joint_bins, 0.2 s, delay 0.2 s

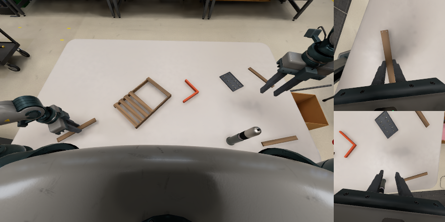R joints 76 81 -72 129 -89 95 63, 419 -431 268, -1 0 -100, -26 -96 0, 44. L joints 40 93 -82 128 -118 56 -10, 296 503 51, 0 0 -100, 81 59 0, 24. Torso joints 760. Base. Camera 114 2 702, 42 1 -91, 2 -100 0

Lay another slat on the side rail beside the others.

116 145 120 126 121 110 55 87 135 107 136 122 130 147 111 44 128 128 128 128
